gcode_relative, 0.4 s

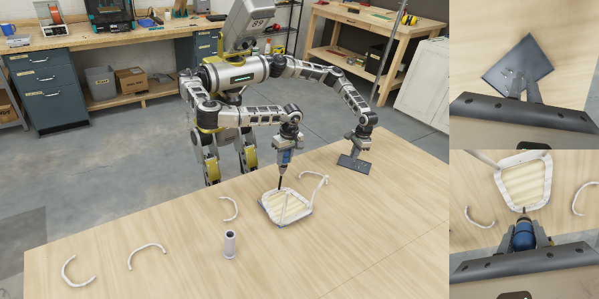R 453 -2 189, 0 0 -100, 0 -100 0, 35. L 442 454 39, -1 -3 -100, -93 37 0, 11. Base. Camera 1118 -639 907, -70 39 -60, 48 88 2

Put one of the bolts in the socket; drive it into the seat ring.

T1 G91 G1 X0.6 Y0.2 Z-7.5 A0.0 B0.0 C0.0 S24.8
